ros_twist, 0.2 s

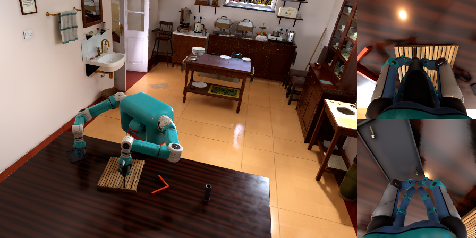R 518 -140 808, 0 1 -100, -23 97 1, 12, tips 0 -13 123, 13 0 123, 0 13 123, -12 0 123. L 473 329 918, 10 -1 -100, 99 -11 10, 22, tips 0 19 122, 20 0 122, 0 -17 122, -15 0 122. Base. Camera 1261 1415 2069, -66 -57 -49, -69 72 8

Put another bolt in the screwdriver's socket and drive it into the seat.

right_twist: {linear: {x: 0.000, y: 0.000, z: 0.000}, angular: {x: 0.00, y: 0.00, z: 0.00}}
right_gripper: {position: 0.012}
right_thumb: {thumb_x: 0.000, thumb_y: 0.000, thumb_z: 0.000}
right_index: {index_x: 0.000, index_y: 0.000, index_z: 0.000}
right_middle: {middle_x: 0.000, middle_y: 0.000, middle_z: 0.000}
right_ring: {ring_x: 0.000, ring_y: 0.000, ring_z: 0.000}
left_twist: {linear: {x: -0.012, y: 0.000, z: -0.003}, angular: {x: -0.04, y: -0.08, z: 0.00}}
left_gripper: {position: 0.007}
left_thumb: {thumb_x: 0.000, thumb_y: 0.005, thumb_z: 0.000}
left_index: {index_x: 0.000, index_y: 0.000, index_z: 0.000}
left_middle: {middle_x: 0.000, middle_y: 0.000, middle_z: 0.000}
left_ring: {ring_x: 0.000, ring_y: 0.000, ring_z: 0.000}
cmd_vel: {linear: {x: 0.000, y: 0.000}, angular: {z: 0.00}}
